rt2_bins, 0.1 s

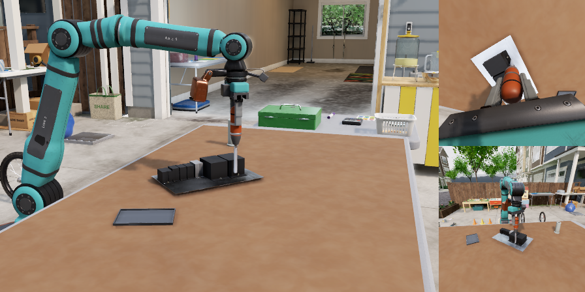R 798 10 196, 0 0 -100, 49 -87 0, 35. Camera 1116 -1372 475, -25 94 -25, 97 26 0

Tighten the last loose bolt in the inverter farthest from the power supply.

0 130 129 128 128 128 128 198
